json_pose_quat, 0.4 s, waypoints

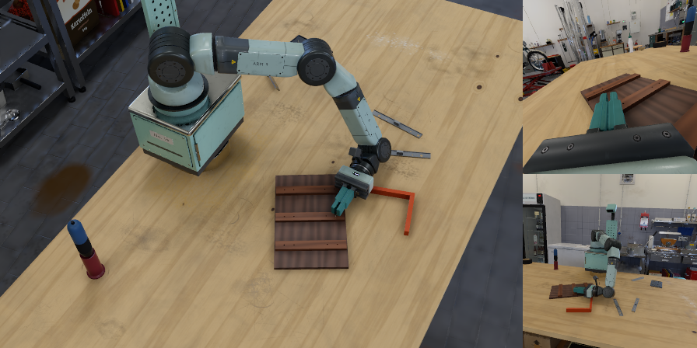R 478 -32 41, -2 -100 -7, -100 2 0, 5. Camera 917 -1001 1465, -37 53 -77, 86 51 -6
{"arm": {"position": [0.478, -0.032, 0.041], "rotation": [0.487, 0.512, -0.522, 0.478], "gripper": 0.005}}

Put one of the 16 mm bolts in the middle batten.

{"arm": {"position": [0.477, -0.036, 0.039], "rotation": [0.486, 0.512, -0.522, 0.478], "gripper": 0.003}}
